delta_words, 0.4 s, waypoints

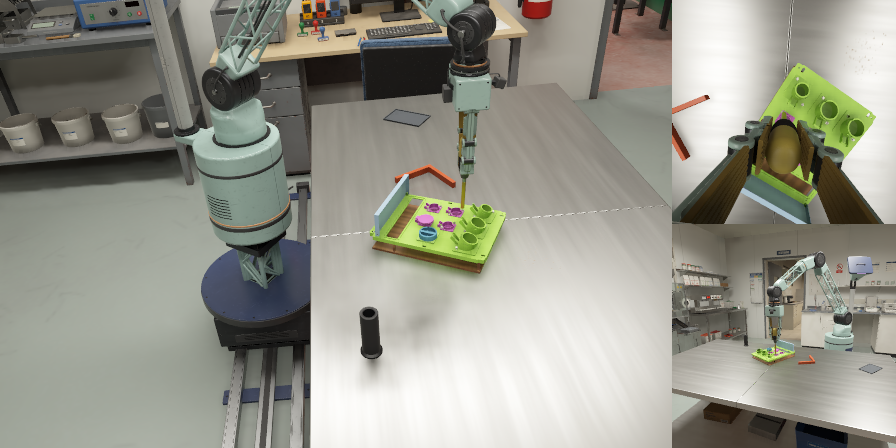R 266 751 1322, 0 100 0, -2 0 -100, 34. Base. Camera 1708, -5 57 82, 100 9 0

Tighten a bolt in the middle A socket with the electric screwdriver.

R left 7 up 44 near 52 tipaway 0 close 10 B500500500
